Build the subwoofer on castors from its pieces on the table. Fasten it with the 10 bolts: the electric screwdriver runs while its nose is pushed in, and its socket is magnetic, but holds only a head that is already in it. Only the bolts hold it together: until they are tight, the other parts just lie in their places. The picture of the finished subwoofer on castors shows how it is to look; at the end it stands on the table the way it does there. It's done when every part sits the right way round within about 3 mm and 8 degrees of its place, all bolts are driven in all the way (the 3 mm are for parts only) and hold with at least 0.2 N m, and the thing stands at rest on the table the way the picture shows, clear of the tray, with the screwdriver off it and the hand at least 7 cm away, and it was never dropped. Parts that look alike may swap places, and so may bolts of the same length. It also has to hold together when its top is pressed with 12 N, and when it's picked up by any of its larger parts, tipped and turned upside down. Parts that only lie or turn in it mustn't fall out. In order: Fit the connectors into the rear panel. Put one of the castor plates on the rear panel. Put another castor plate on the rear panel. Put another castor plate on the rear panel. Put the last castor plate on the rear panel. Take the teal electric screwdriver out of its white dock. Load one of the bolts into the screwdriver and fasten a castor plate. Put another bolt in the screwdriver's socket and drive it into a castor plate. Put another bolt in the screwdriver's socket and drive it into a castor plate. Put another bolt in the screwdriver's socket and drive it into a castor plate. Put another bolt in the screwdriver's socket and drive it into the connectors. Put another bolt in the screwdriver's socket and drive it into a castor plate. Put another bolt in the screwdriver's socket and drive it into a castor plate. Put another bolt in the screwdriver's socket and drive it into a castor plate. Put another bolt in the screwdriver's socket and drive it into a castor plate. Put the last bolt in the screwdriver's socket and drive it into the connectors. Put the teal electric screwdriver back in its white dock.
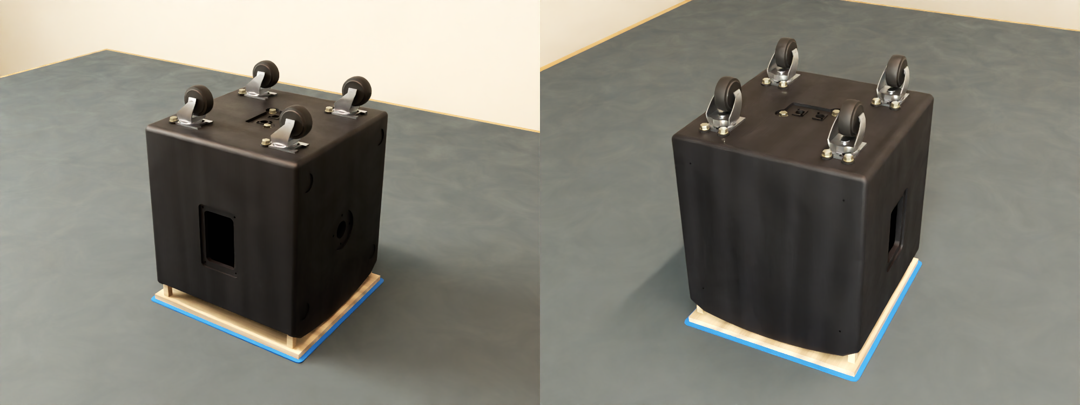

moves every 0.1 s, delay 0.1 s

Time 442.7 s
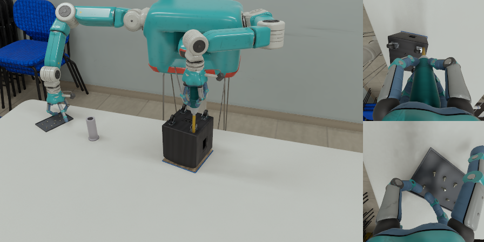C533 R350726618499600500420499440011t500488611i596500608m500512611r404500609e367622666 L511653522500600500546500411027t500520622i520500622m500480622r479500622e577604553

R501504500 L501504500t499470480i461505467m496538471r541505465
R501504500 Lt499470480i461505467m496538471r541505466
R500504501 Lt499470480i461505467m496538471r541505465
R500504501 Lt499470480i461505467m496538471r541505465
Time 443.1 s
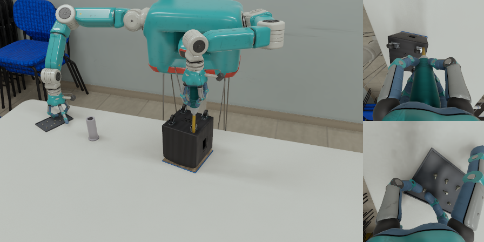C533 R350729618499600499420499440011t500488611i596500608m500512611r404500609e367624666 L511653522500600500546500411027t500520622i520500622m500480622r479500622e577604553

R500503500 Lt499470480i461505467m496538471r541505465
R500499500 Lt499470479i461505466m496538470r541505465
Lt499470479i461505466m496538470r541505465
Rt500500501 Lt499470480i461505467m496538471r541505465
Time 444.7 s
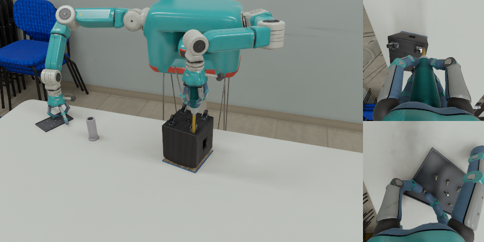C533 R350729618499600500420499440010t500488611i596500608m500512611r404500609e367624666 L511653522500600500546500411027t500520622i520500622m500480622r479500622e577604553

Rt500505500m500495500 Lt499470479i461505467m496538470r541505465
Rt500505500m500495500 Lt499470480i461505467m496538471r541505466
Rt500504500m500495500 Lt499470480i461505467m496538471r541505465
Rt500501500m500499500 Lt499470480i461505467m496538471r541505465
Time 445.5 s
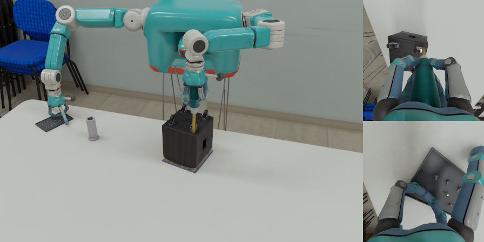C533 R350729618499600500420499440000t500495610i595500610m500506610r407500611e367624666 L511653522500600500546500411027t500520622i520500622m500480622r479500622e577604553

Rt500504498i495500504m500494496r505500504 Lt499470479i461505467m496538470r541505465
Rt500505497i495500504m500493495r505500504 Lt499470479i461505467m496538470r541505465
Ri494500504r506500504 Lt499470479i461505467m496538470r541505465
Li461505467m496538470r541505465
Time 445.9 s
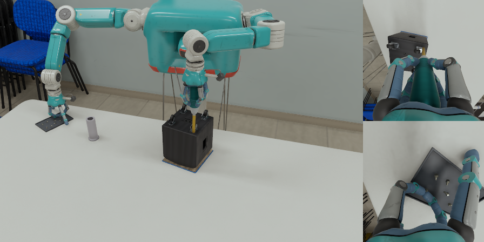C533 R350729618499600500420499440000t500495611i590500614m500506611r411500615e367624666 L511653522500600500546500411027t500520622i520500622m500480622r479500622e577604553

R500500500i495500504r506500504 Lt499470480i461505467m496538470r541505465
Ri494500504 Lt499470480i461505467m496538470r541505465
R500500500 Lt499470479i461505467m496538470r541505465
Lt499470479i461505467m496538470r541505465
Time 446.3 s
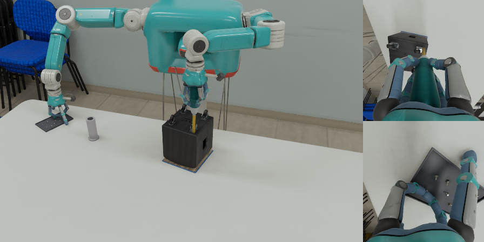C533 R350729618499600499420499440000t500495611i588500615m500506611r412500615e367624666 L511653522500600500546500411027t500520622i520500622m500480622r479500622e577604553

Rm500492495r506500504 Lt499470479i461505467m496538470r541505465
Li461505467m496538470r541505465
Li461505467m496538470r541505465
R500500500e501507506 Li461505467m496538470r541505465
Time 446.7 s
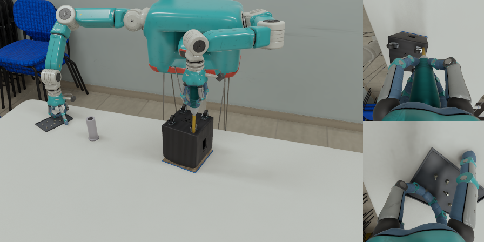C533 R350729618499600499420499440000t500495611i588500616m500506611r413500616e367624666 L511653522500600500546500411027t500520622i520500622m500480622r479500622e577604553

Li461505467m496538470r541505465e499503500
Ri494500504r505500503 Lt499471480i461505467m496538470r541505465
Rm500492494 Lt499471480i461505467m496538470r541505465
R500500500t500507494i495500503m500489491 L501504500t499470480i461505467m496538471r541505465
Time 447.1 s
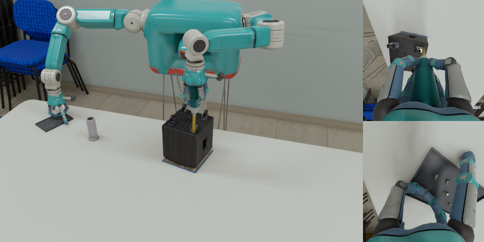C533 R350729618499600500420499440000t500495611i587500616m500506611r414500616e367625667 L511653522500600500546500411027t500520622i520500622m500480622r479500622e577604553

R500498500i496500503r505500503 Lt499470479i461505467m496538470r541505465
R500496500m500488491r506500503 Li461505467m496538470r541505465
R500493500r506500503 L500504500t499470480i461505467m496538470r541505465
R500493500i499500501r506500503 Lt499471480i461505467m496538470r541505465
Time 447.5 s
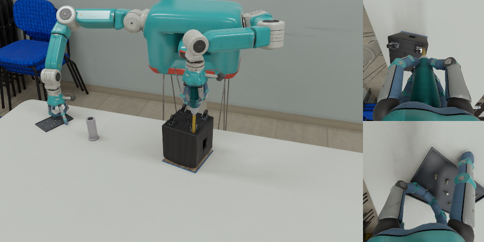C533 R350728618499600500420499440000t500495611i585500618m500506611r417500618e367624667 L511653522500600500546500411027t500520622i520500622m500480622r479500622e577604553

Rr506500503 L501504500t499471480i461505467m496538470r541505465
Lt499470480i461505468m496538471r541505466
Lt499470479i461505467m496538470r541505465
Rr502500501 Li461505467m496538470r541505465
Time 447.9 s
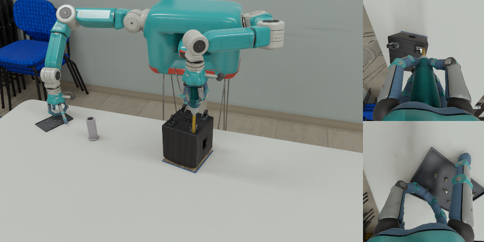C533 R350727618499600500420499440000t500495611i584500618m500506611r423500621e367623667 L511653522500600500546500411027t500520622i520500622m500480622r479500622e577604553

Lt499470480i461505467m496538470r541505465
Lt499470480i461505467m496538470r541505465
Lt499470480i461505467m496538470r541505465
Lt499470480i461505468m496538471r541505466
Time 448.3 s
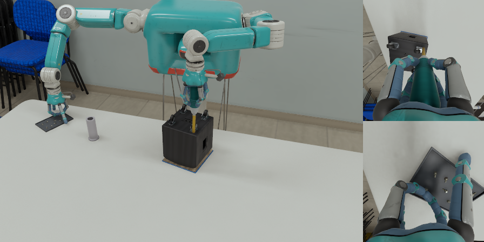C533 R350727618499600500420499440000t500495611i584500618m500506611r425500622e367623667 L511653522500600500546500411027t500520622i520500622m500480622r479500622e577604553

Lt499470480i461505468m496538471r541505466
Lt499470480i461505467m496538471r541505465
Lt499470480i461505467m496538471r541505465
Li461505467m496538470r541505465
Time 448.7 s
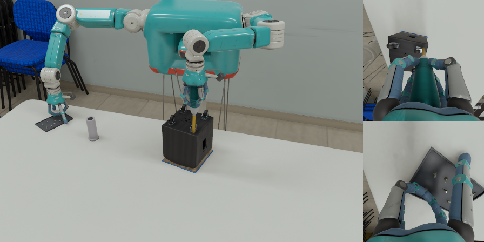C533 R350727618499600500420499440000t500495611i584500618m500506611r425500622e367623667 L511653522500600500546500411027t500520622i520500622m500480622r479500622e577604553

Lt499470480i461505468m496538471r541505466
Lt499470480i461505468m496538471r541505466
Li461505467m496538470r541505465
Lt499470480i461505467m496538471r541505465
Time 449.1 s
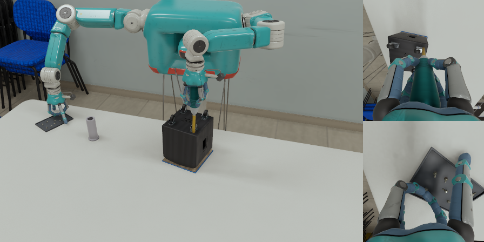C533 R350727618499600500420499440000t500495611i584500618m500506611r425500622e367623667 L511653522500600500546500411027t500520622i520500622m500480622r479500622e577604553

Lt499470480i461505468m496538471r541505466
Lt499470480i461505468m496538471r541505466
Li461505467m496538470r541505465
Li461505467m496538470r541505465
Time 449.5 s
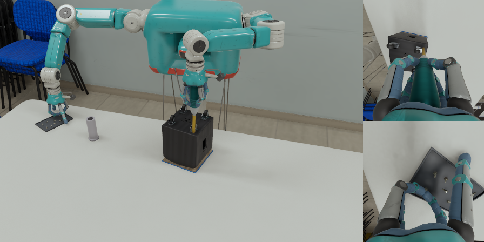C533 R350727618499600500420499440000t500495611i584500618m500506611r425500622e367623667 L511653522500600500546500411027t500520622i520500622m500480622r479500622e577604553

Lt499470480i461505468m496538471r541505466
Lt499470480i461505468m496538471r541505466
Li461505467m496538470r541505465
Li461505467m496538470r541505465
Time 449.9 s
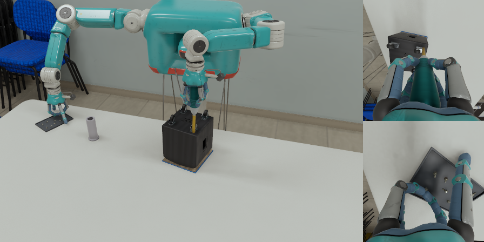C533 R350727618499600500420499440000t500495611i584500618m500506611r425500622e367623667 L511653522500600500546500411027t500520622i520500622m500480622r479500622e577604553

Lt499470480i461505468m496538471r541505466
Lt499470480i461505468m496538471r541505466
Lt499470480i461505468m496538471r541505466
Lt499470479i461505467m496538470r541505465
Lt499470479i461505467m496538470r541505465
Lt499470480i461505468m496538471r541505466
Lt499470480i461505468m496538471r541505466
Lt499470480i461505468m496538471r541505466
Rm500488490 Lt499470479i461505467m496538470r541505465
Lt499470479i461505467m496538470r541505465
Lt499470480i461505468m496538471r541505466
Lt499470480i461505468m496538471r541505466
Lt499470480i461505468m496538471r541505466
Lt499470479i461505467m496538470r541505465
Lt499470480i461505468m496538471r541505465
Lt499470480i461505468m496538471r541505466
Lt499470480i461505468m496538471r541505466
Lt499470480i461505468m496538471r541505466
Lt499470479i461505467m496538470r541505465
Lt499470479i461506467m496538470r541505465
Lt499470480i461506468m496538471r541505466
Lt499470480i461506468m496538471r541505466
Lt499470480i461506468m496538471r541505466
Lt499470479i461506467m496538470r541505465
Lt499470479i461506467m496538470r541505465
R504497498500500499500 L501501500t499470480i461506468m496538471r541505466
R509495496498499498500 L500495500t499470480i461506468m496538471r541505466
R517490491496498496500 L500486501t499470480i461506468m496538471r541505466
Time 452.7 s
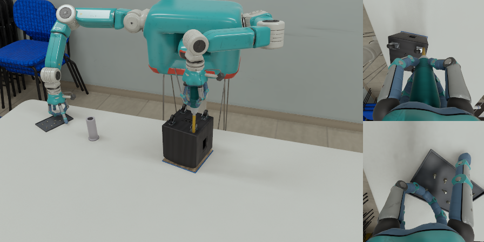C533 R353726617502600498421500439000t500495611i584500618m500506611r425500622e367623668 L511652522500600500546500411027t500520622i520500622m500480622r479500622e577604553

R527486486495497493500 L498477503500501500500t499470479i461506468m496538471r541505465
R534482482493495491500 L492469508501502503500t499469478i461506467m496538470r542505464
R538481480491495489500 L483475516502504507500t499469478i461506467m496538470r542505464
R539480478491495489500 L475484523503506510500t499470479i461506468m496538471r541505465
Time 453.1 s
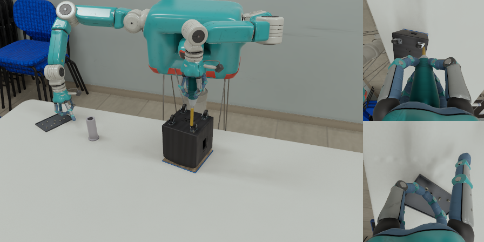C533 R366720609514598489424503435000t500495611i584500618m500506611r425500622e367619668 L507643525495600502543504410027t500520622i520500622m500480622r479500622e575600554

R540481477491495490500 L469492530504507513500t499470479i461506467m496538470r541505465
R541481478491495490500 L465497534504508516500t499469479i461506468m496538471r541505465
R541481478491495490500 L462499535504509517500t499469478i461506467m496538470r541505464
R540481478490495490500 L462501535504509517500i461506467m496538470r541505464
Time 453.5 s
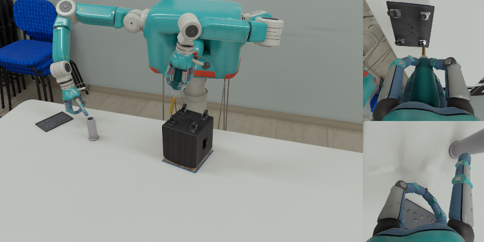C533 R384712599530593478430505428000t500495611i584500618m500506611r425500622e367617668 L492642539474596509529517406027t500520622i520500622m500480622r479500622e574604553

R539482478490496490500 L464506534503508516500t499470479i461506467m496538470r541505464
R540482479490496490500 L466512533503508517500t499470479i461506467m496538470r541505464
R541481479489496490500 L468518532502508517500t499470479i461506468m496538471r541505465
R541480480489496491500 L468522530501507517500t499469478i461506467m496538470r541505464
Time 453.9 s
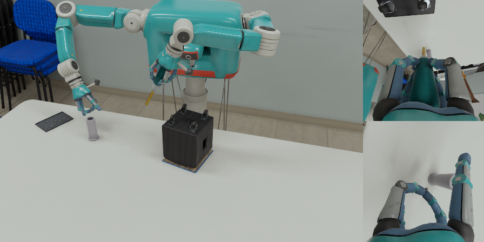C533 R402705589545583467436504423000t500495611i584500618m500506611r425500622e367620667 L476648553453586517512526404027t500520622i520500622m500480622r479500622e572613552

R540481480490496491500 L466522529501507518500t499469478i461506467m496538470r542505464
R535485482491496492500 L466522528501507517500t499470479i461506467m496538470r541505464
R527491486493497494500 L467523525500505514500t499470479i461506467m496538470r541505464
R517497492495498496500 L468524522500503509500i461506467m496538470r541505464
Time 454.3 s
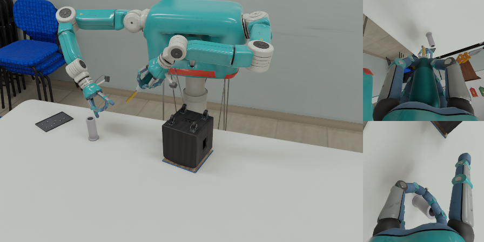C533 R417699581555573460440501420000t500495611i584500618m500506611r425500622e367627664 L460658565436573523496528404027t500520622i520500622m500480622r479500622e567627552

R508502497 L470525518500502505500t499469478i461506467m496538470r542505464
R502502499499500499500 L473524514t499469479i461506468m496538471r542505464
L477521510t499470479i461506467m496538471r541505464
R500499501 L483514507t499470479i461506467m496538471r541505464
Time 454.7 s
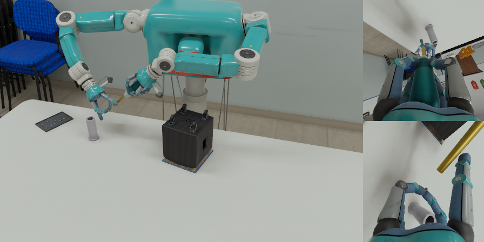C533 R420700580557571458441500419000t500495611i584500618m500506611r425500622e367630663 L448670571433570525493528404027t500520622i520500622m500480622r479500622e556634556

L491507504t499469479i461506468m496538471r542505464
L496502502t499469478i461506467m496538470r542505463
Lt499469479i461506468m496538471r542505464
Lt499470479i461506467m496538471r541505464
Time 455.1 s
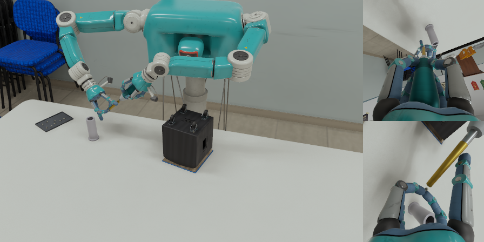C533 R420700580557571458441500419000t500495611i584500618m500506611r425500622e367630664 L445672572433570525494528404027t500520622i520500622m500480622r479500622e553636557

Lt499470479i461506467m496538471r541505464
Lt499469479i461506468m496538471r542505464
Lt499469478i461506467m496538470r542505463
Lt499469479i461506468m496538471r542505464
Li461506467m496538470r541505464
Lt499470479i461506467m496538471r541505464
Lt499470479i461506467m496538471r542505464
Lt499469478i461506467m496538470r542505463
Lt499469478i461506467m496538471r542505464
Li461506467m496538470r541505464
Lt499470479i461506467m496538471r541505464
Lt499470479i461506467m496538471r542505464
Rt500507495 Lt499469479i461506468m496538471r542505464
Lt499469478i461506467m496538471r542505464
Lt499469478i461506467m496538470r542505464
Lt499470479i461506467m496538471r541505464
Lt499470479i461506467m496538471r541505464
Lt499469478i461506467m496538470r542505464
Lt499469478i461506467m496538471r542505464
Lt499469479i461506467m496538471r542505464
Lt499470479i461506467m496538471r541505464
Lt499470479i461506467m496538471r541505464
Lt499469478i461506467m496538471r542505464
Lt499469478i461506467m496538471r542505464
Lt499469479i461506467m496538471r542505464
Lt499470479i461506467m496538471r541505464
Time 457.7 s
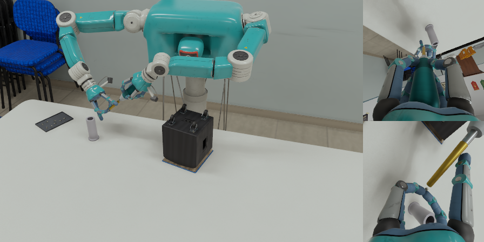C533 R420700580557571458441500419000t500495611i584500618m500506611r425500622e367630664 L445672572433570525494528404027t500520622i520500622m500480622r479500622e553636557

L500500500t499470479i461506467m496538471r541505464
L500502498t499469478i461506467m496538471r542505464
L499502498t499469478i461506467m496538471r542505464
R500497501 L499502499t499469479i461506467m496538471r542505464
L499501501t499470479i461506467m496538471r541505464
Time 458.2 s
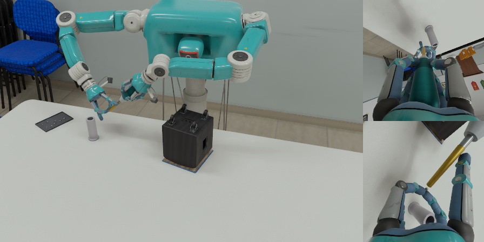C533 R420700580557571458441500419000t500495611i584500618m500506611r425500622e367630664 L445674571433570525494528404027t500520622i520500622m500480622r479500622e553637558

R500499501 L499500501t499470479i461506467m496538471r541505464
Lt499469478i461506467m496538471r542505464
L500498501t499469478i461506467m496538471r542505464
Lt499469479i461506467m496538471r542505464
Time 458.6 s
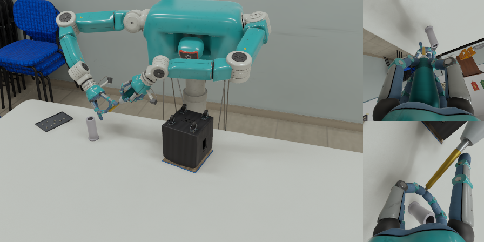C533 R419700580557571458441500419000t500495611i584500618m500506611r425500622e367630664 L444675571433570525494528404027t500520622i520500622m500480622r479500622e553637558

Lt499470479i461506467m496538471r541505464
Lt499470479i461506467m496538471r541505464
Lt499469478i461506467m496538471r542505464
Lt499469478i461506467m496538471r542505464
Lt499469479i461506467m496538471r542505464
Lt499470479i461506467m496538471r541505464
L500498501t499470479i461506467m496538471r541505464
Lt499469478i461506467m496538471r542505464
L500498501t499469478i461506467m496538471r542505464
L500498501503497499500t499469478i461506467m496538470r542505464
L499498501508491497500t499470479i461506467m496538471r541505464
L500498501512488496500t499470479i461506467m496538471r541505464
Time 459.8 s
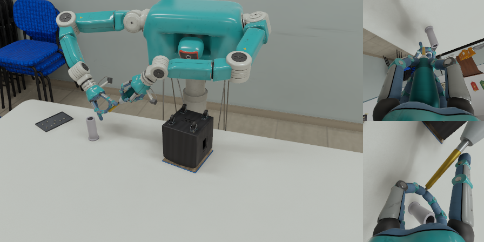C533 R419700580557571458441500419000t500495611i584500618m500506611r425500622e367630664 L444675571433570525497531405027t500520622i520500622m500480622r479500622e552637558

L500498501513487496500t499469479i461506467m496538471r542505464
L501498501513487495500t499469478i461506467m496538471r542505464
L501498501513487495500t499469479i461506467m496538471r542505464
L500498501513487495500t499470479i461506467m496538471r541505464
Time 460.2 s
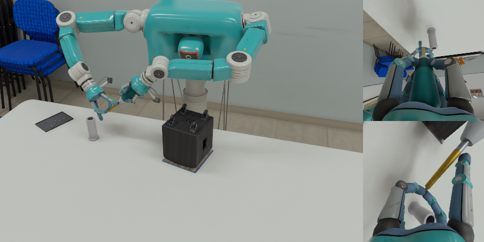C533 R419700580557571458441500419000t500495611i584500618m500506611r425500622e367630664 L444675571433570525518548414027t500520622i520500622m500480622r479500622e553637558

R501498500 L500498501513487495500t499470479i461506467m496538471r541505464
L500498501513486495500i461506467m496538470r541505464
L499498500513486495500t499469478i461506467m496538470r542505464
L499497501513487495500t499469479i461506467m496538471r542505464
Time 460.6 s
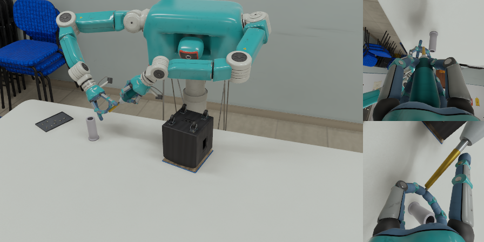C533 R419700580557571458441500419000t500495611i584500618m500506611r425500622e367630664 L444675571433570525538562431027t500520622i520500622m500480622r479500622e552637558

L500497502513487495500t499470479i461506467m496538471r541505464
L500498502513487496500t499470479i461506467m496538470r541505464
R501497501 L501498501513487496500t499470479i461506467m496538471r541505465
L501498501513487495500t499470479i461506467m496538471r541505464
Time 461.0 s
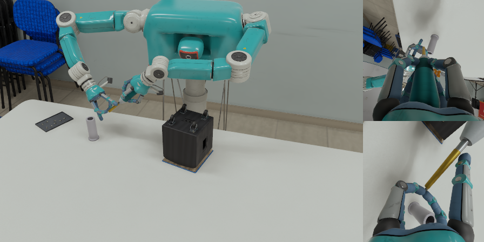C533 R419700580557571458441500419000t500495611i584500618m500506611r425500622e367630664 L444675571432569526554570454027t500520622i520500622m500480622r479500622e553637558

R500497501 L500498500513487495500t499469478i461506467m496538471r542505464
L499498500510490496500t499469478i461506467m496538471r541505464
Li461506468m496538471r541505465
Lt499470479i461506467m496538471r541505465
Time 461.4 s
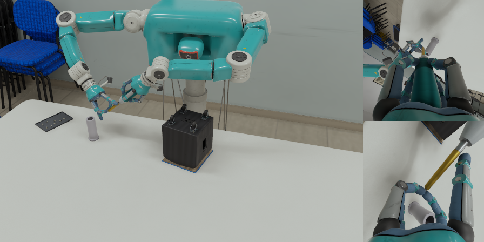C533 R419700580557571458441500419000t500495611i584500618m500506611r425500622e367630664 L444675571432569526565572476027t500520622i520500622m500480622r479500622e552637558

Lt499470479i461506467m496538471r542505464
Lt499469478i461506467m496538471r542505464
Lt499469478i461506467m496538471r541505464e500495499
Lt499469479i461506468m496538471r541505465
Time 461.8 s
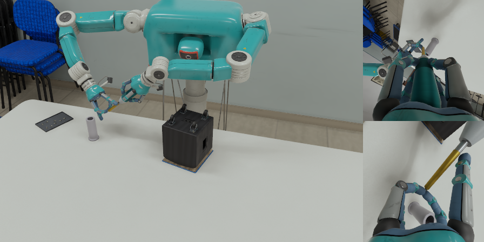C533 R419700580557571458441500419000t500495611i584500618m500506611r425500622e367630664 L444675571432569526564572476027t500520622i520500622m500480622r479500622e552636558

Lt499470479i461506468m496538471r541505465
L501498501499500500500t499470479i461506467m496538471r542505464
L500498501494505502500t499469478i461506467m496538471r542505464
L500498501489511504500t499469478i461506467m496538471r541505464
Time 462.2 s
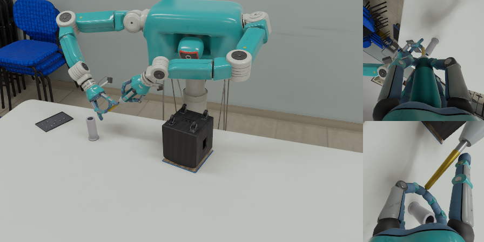C533 R419700580557571458441500419000t500495611i584500618m500506611r425500622e367630664 L444675571432569526563572471027t500520622i520500622m500480622r479500622e553636558

L500498501487513505500t499469478i461506467m496538471r541505465
L500498501487513505500t499469479i461506467m496538471r541505465
L500498502487513505500t499470479i461506467m496538471r541505464
L500498502487513505500t499469479i461506467m496538471r542505464
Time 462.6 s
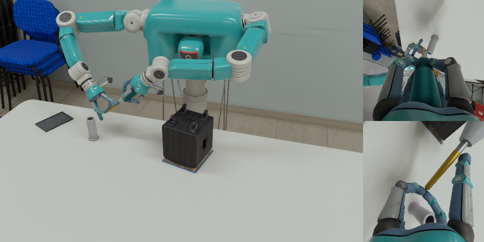C533 R419700580557571458441500419000t500495611i584500618m500506611r425500622e367630664 L444675571432569526549568446027t500520622i520500622m500480622r479500622e552636558

L500498501487513505500t499469478i461506467m496538471r541505464
L500498500486513505500t499469478i461506467m496538471r541505465
Rt500507494 L500499500486513505500t499469478i461506467m496538471r541505465
L500498501487513505500t499469478i461506467m496538471r542505464
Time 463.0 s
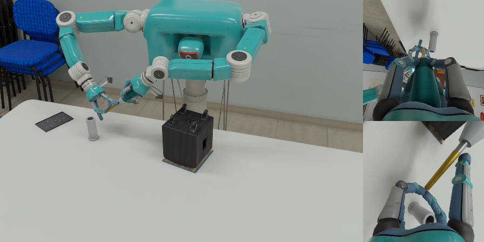C533 R419700580557571458441500419000t500495611i584500618m500506611r425500622e367630664 L444675571432569525531558425027t500520622i520500622m500480622r479500622e553636558

L499498501487513504500t499469478i461506467m496538471r542505464
L499497501486513504500t499469478i460506467m496538471r541505464
L500497501486513505500t499469478i460506467m496538471r541506465
L501498501487513505500t499469478i460506467m496538471r541505464
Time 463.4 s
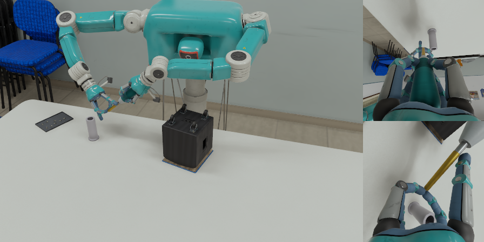C533 R419700580557571458441500419000t500495611i584500618m500506611r425500622e367630664 L444675571433570525511543410027t500520622i520500622m500480622r479500622e552636558

L500499501487513505500t499469478i460506467m496538471r542505464
L500498501488512505500t499469478i460506467m496538471r541505464
L500498501492507503500t499469478i460506467m496538471r541506465
Lt499469478i460506467m496538471r541505464
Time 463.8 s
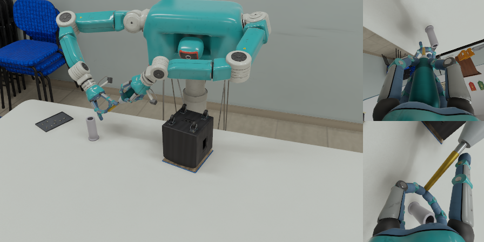C533 R419700580557571458441500419000t500495611i584500618m500506611r425500622e367630664 L444675571432569524494528404027t500520622i520500622m500480622r479500622e552637558

Lt499469478i460506467m496538471r542505464
Lt499469478i460506467m497538471r542505464
Lt499469478i460506467m497538471r541506465e499496500
Lt499469478i460506467m497538471r541506465
Lt499469478i460506467m497538471r541505464
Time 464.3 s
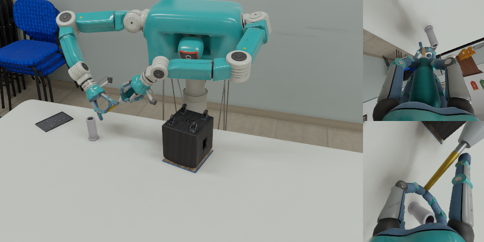C533 R419700580557571458441500419000t500495611i584500618m500506611r425500622e367630664 L444675571432569524494528404027t500520622i520500622m500480622r479500622e552636558

Lt499469478i460506467m497538471r542505464
Lt499469478i460506467m497538471r542505464
Lt499469478i460506467m497538471r541506465
L500498501502498499500t499469478i460506467m497538471r541506465
L500498501505495498500t499469478i460506467m497538471r541506464
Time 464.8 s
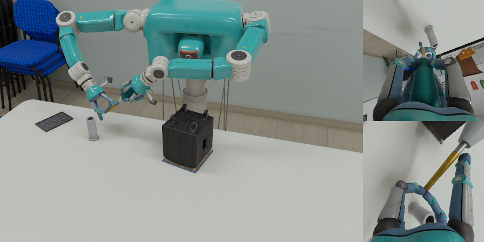C533 R419700580557571458441500419000t500495611i584500618m500506611r425500622e367630664 L444675571432569524494528404027t500520622i520500622m500480622r479500622e552636558

L500498501508491497500t499469478i460506467m497538471r542505464
L500498501511489496500t499469478i460506467m497538471r541506464
L500497501512488495500t499469478i460506467m497538471r541506465
L500497501510490496500t499469478i460506467m497538471r541506465
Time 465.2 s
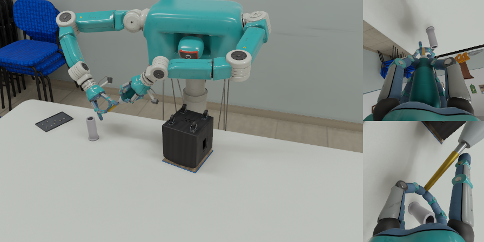C533 R419700580557571458441500419000t500495611i584500618m500506611r425500622e367630664 L444675571432569525508541409027t500520622i520500622m500480622r479500622e552636558

L500498501505494498500t499469478i460506467m497538471r542506464
Lt499469478i460506467m497538471r542506464
L501498500500500500500t499469478i460506467m497537471r541506465
Lt499469478i460506467m497537471r541506465
